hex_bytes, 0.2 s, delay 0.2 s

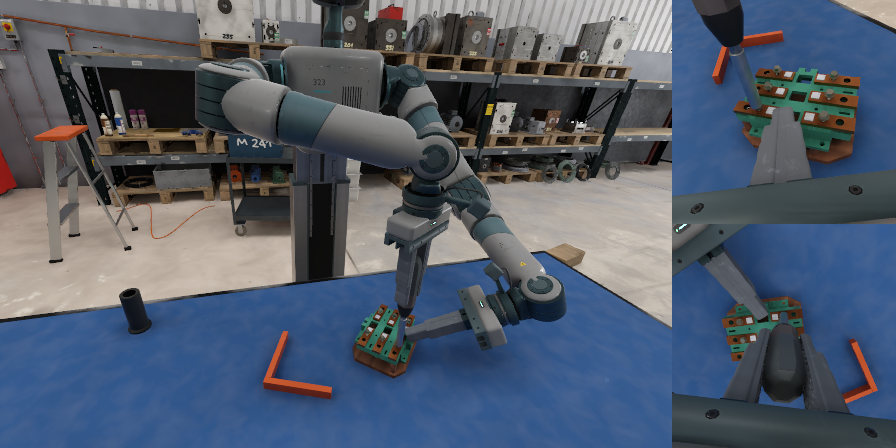R 147 357 452, 1 100 -1, -70 0 -71, 31. L 182 489 479, -87 48 8, 10 2 99, 0. Base. Camera 551, 2 44 90, 100 -4 0

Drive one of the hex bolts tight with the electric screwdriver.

8017FE7ED800800800D617FE8047FD800800800FFF800800800
